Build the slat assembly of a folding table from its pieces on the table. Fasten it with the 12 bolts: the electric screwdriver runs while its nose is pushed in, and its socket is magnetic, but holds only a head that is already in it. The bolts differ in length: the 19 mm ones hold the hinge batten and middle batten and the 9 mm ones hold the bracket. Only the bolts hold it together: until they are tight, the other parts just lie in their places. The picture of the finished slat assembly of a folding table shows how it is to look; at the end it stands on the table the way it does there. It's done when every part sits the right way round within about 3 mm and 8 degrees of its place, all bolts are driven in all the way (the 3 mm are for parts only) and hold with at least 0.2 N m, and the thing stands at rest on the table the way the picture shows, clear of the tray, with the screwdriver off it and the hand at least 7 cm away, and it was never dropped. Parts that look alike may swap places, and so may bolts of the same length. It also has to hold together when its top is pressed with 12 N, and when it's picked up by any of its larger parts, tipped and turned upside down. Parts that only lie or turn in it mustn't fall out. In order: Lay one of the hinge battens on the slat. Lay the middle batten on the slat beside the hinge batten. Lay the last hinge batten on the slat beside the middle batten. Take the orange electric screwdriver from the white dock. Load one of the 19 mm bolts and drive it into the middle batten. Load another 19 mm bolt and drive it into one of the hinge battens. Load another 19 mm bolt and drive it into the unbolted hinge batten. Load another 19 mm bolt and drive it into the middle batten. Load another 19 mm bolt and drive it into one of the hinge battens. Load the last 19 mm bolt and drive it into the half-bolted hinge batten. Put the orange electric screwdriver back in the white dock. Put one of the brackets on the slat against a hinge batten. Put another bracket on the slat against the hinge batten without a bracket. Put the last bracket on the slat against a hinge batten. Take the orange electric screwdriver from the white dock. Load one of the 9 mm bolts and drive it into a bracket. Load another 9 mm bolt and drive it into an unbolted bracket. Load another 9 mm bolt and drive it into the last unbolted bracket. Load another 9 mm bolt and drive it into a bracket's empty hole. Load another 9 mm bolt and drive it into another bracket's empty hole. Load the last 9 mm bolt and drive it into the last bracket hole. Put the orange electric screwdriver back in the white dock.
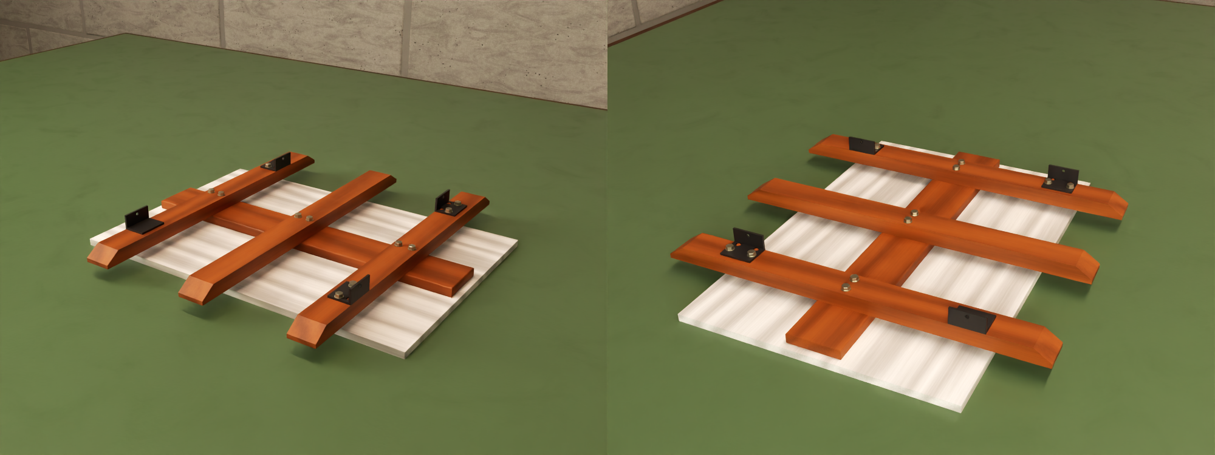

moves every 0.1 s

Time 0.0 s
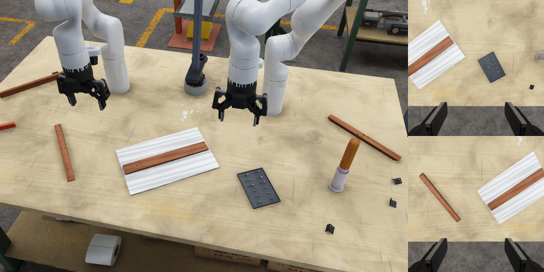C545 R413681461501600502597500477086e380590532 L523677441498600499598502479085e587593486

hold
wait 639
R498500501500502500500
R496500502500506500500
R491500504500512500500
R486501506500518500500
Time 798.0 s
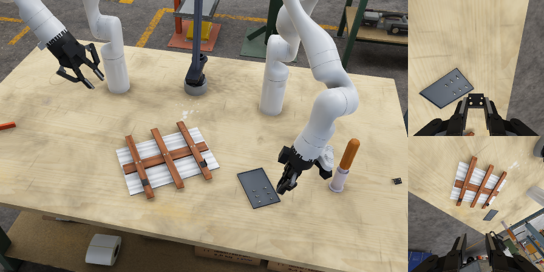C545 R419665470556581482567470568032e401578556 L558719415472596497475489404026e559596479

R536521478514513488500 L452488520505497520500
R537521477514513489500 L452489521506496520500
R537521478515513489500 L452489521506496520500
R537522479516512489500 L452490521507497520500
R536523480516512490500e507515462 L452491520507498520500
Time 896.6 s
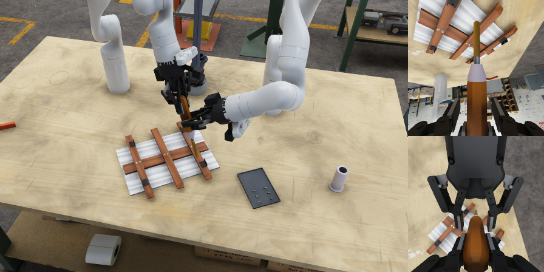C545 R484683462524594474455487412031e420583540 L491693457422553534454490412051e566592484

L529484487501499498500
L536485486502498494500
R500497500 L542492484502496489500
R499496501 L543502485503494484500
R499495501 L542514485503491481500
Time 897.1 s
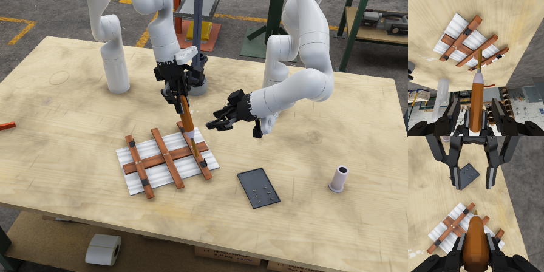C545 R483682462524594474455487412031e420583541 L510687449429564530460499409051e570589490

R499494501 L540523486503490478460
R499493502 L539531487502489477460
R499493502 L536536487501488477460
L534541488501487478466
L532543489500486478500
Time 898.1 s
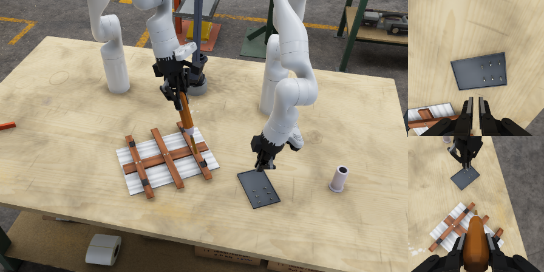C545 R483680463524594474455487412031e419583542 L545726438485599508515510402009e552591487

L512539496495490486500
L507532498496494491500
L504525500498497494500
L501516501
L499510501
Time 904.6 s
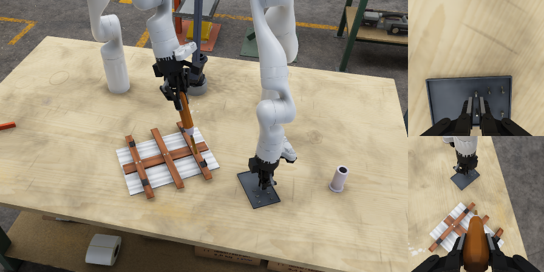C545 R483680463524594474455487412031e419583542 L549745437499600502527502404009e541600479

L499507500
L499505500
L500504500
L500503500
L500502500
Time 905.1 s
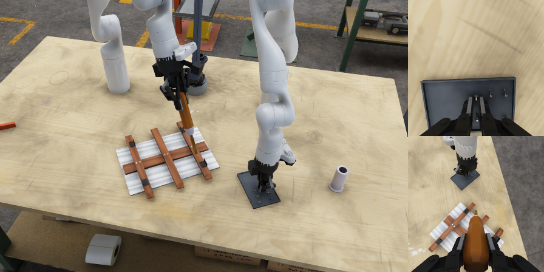C545 R483680463524594474455487412031e419583542 L548748437499600502527502404009e541602477

L500501500
L501501500
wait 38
L501501500
hold
hold
hold
hold
hold
hold
hold
hold
hold
hold
hold
hold
hold
hold
hold
hold
hold
hold
hold
hold
hold
hold
hold
hold
hold
hold
hold
hold
hold
hold
hold
L501501500500500500495
hold
hold
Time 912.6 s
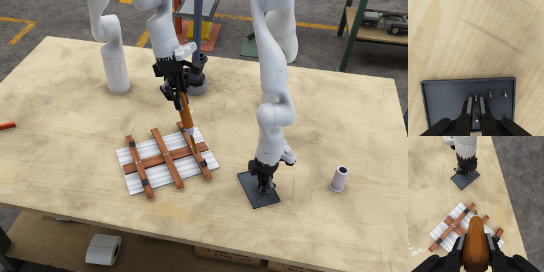C545 R483680463524594474455487412031e419583542 L548748437499600502527502404008e541602476

hold
L500498500
hold
L500501500
L500503500
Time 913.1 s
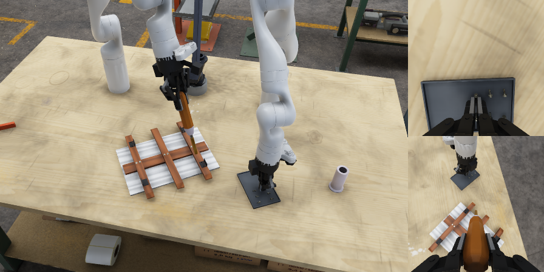C545 R483680463524594474455487412031e419583542 L549747437499600502527502404002e541602476

hold
L500500500
L500498500
L500494500
L500490500
L500489500
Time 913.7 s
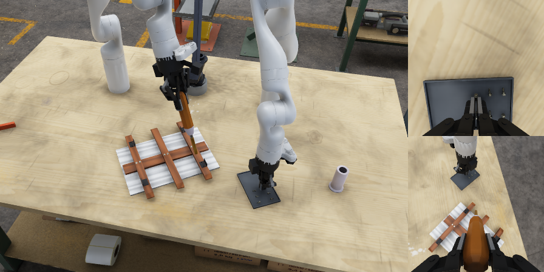C545 R483680463524594474455487412031e419583542 L549746437499600502527502404002e542600478

L499490500
L499493499
L499495499
L500497500
hold
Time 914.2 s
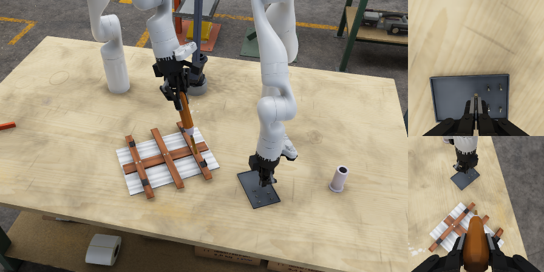C545 R483680463524594474455487412031e419583542 L548742437499600502527502404002e542598481

hold
hold
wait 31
R501498502499500499500 L500499500500499500500
R503495506499501499500 L500495500501496501500
R507490513499502498500 L500489501502492503500
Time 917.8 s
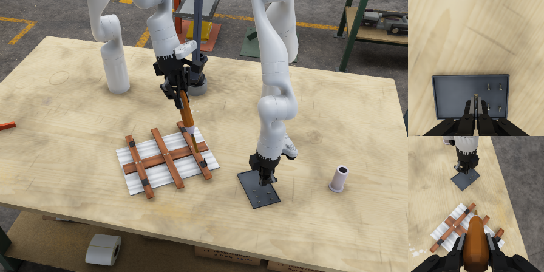C545 R484679464525593473454487412031e419582543 L548740437498600503531503405002e542598481

R513487523498503498500 L500481502503486505500
R517487532497503497500 L499476504504482506500
R521490539497504497500 L498471504505479507500
R523494541497504496500 L498470507507477507500
R525500543497504496500 L497469509507477507500
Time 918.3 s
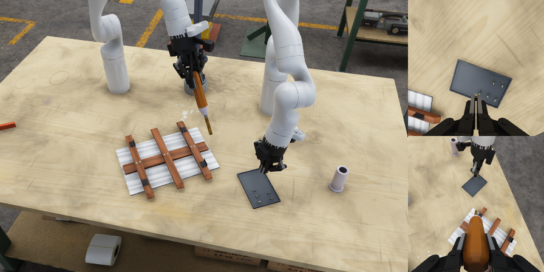C545 R494675483528590467447486416031e417579556 L548726440484598508562516423002e547593487

R525503541497504496500 L497471512508477507500
R525506539498504496500e505498518 L496474513509478506500
R525509537498503497500e509499517 L495476516509479506500
R525514533497503496500e512500513 L494478519509479506500
R525518528497503496500e516501510 L495481521510479506500
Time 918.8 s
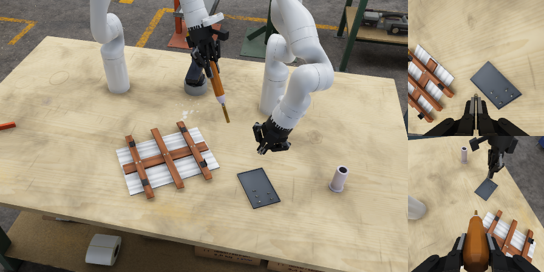C545 R508680502531586460440485421031e420578565 L545712449469594513584533458002e551588495

R521522520498503497500 L494485525512479505500
R519523513498502498500 L493488528513479505500
R514521505499501498500 L492493529513479505500
R509515499 L493499530514478504500
R504509496 L493504530514479504500
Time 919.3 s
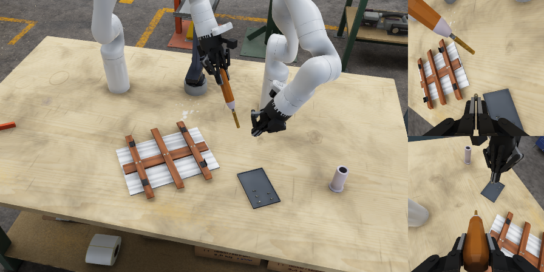C545 R516691506533585458438486423031e430579565 L541708464455587519589545504002e554585500

R502505497500501500500 L493508529515479504500
L493513528516480504500
L493517526516481504500
L494521522517481503500
L495523519517481502500e504519464
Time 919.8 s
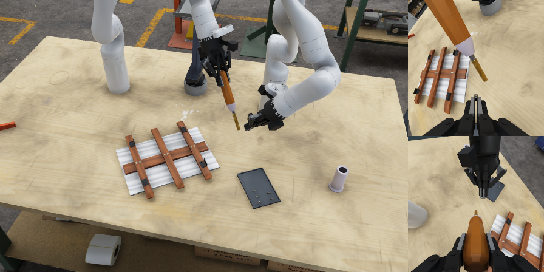C545 R516692506532585458437486424031e432580564 L537716476443578524578543544002e554590490

R500499500 L496526517518481502500
L496528514518482502500
L497528511518484502500
L498525508516486502500
L499519505512489501500
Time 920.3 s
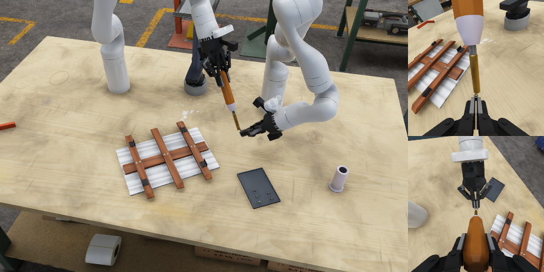C545 R516692506532585458437486424031e432580564 L535730483432568529558525578002e556606467

L499512503508493501500
L499506501
L500501500501499500500
hold
hold
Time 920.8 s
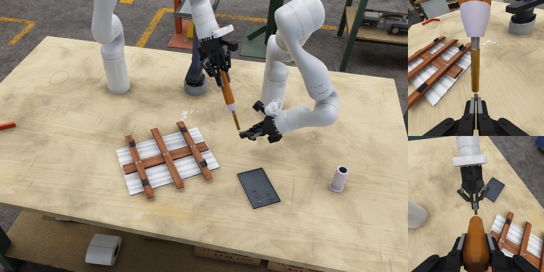C545 R516692506532585458437486424031e432580564 L535733483430565529552519583002e558611461

hold
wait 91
R501500500
R502501499
R502502499
R501502499
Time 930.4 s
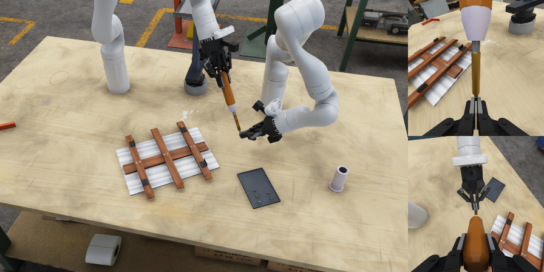C545 R517693505532585458437486423031e433580564 L535733483430565529552519583002e558611462

R501503499
R501503498
R501502498
R502502498 L500500500
R502504498
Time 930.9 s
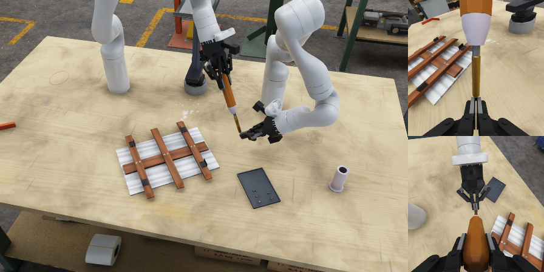C545 R518694505532585458437486424031e434581563 L535733483430565529552519583002e558611461

R502504498
R502504498
R502504497
hold
R500502499
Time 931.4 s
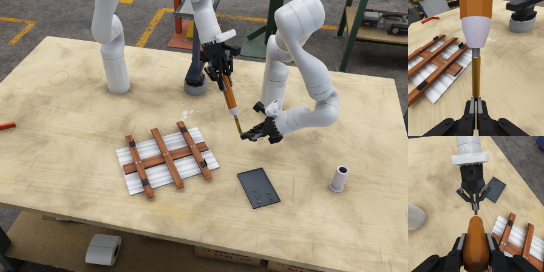C545 R518695504532585458437486424031e435581563 L535734483430566529552519583002e558612461

R500501500
R499500500
R499499500
R499499500
R499499500
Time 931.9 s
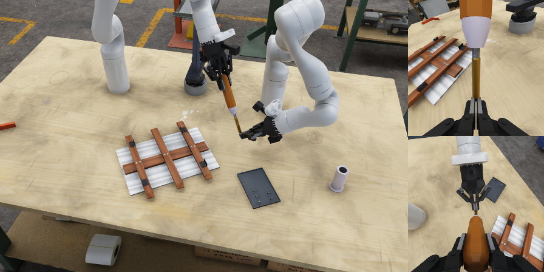C545 R518695504533585458437486423031e434581563 L535733483430566529552519583002e558611462

R500499500
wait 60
R500499500
L499500500500500500503
R499499501
R499498501 L500500500
hold
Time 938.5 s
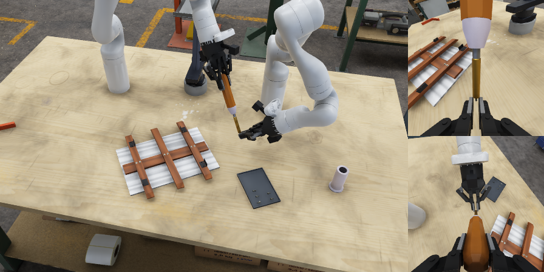C545 R517695505532585458437486424031e434581563 L535733483430565529552519583008e557611462

hold
R500498501 L503498499
L505496497
R500496501 L510492495498502501500
R498494502 L513489494495505501500
